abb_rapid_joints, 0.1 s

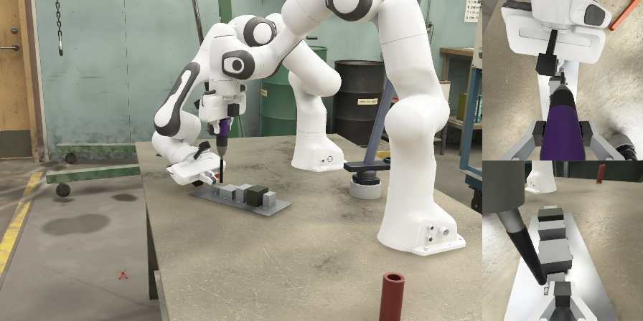R joints 13 43 -1 112 62 81 25, 496 -96 809, -53 78 -34, 83 55 -3, 0. L joints 49 17 -1 113 0 50 0, 462 -92 982, 1 0 -100, -75 -66 0, 37. Camera 793 1525 1346, -23 -93 -27, -97 23 1
T_ROB_R: MoveAbsJ [12.8,42.8,-0.8,112.3,62.4,80.7,24.8], vmax, fine, tool0;
T_ROB_R: g_MoveTo 0.0;
T_ROB_L: MoveAbsJ [48.9,16.7,-0.6,113.5,0.1,49.7,-0.2], vmax, fine, tool0;
T_ROB_L: g_MoveTo 36.9;

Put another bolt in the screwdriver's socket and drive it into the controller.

T_ROB_R: MoveAbsJ [12.5,40.4,-2.1,113.4,60.6,80.6,25.4], vmax, fine, tool0;
T_ROB_L: MoveAbsJ [48.9,15.2,-0.5,112.2,0.1,52.4,-0.1], vmax, fine, tool0;
T_ROB_L: g_MoveTo 0.0;
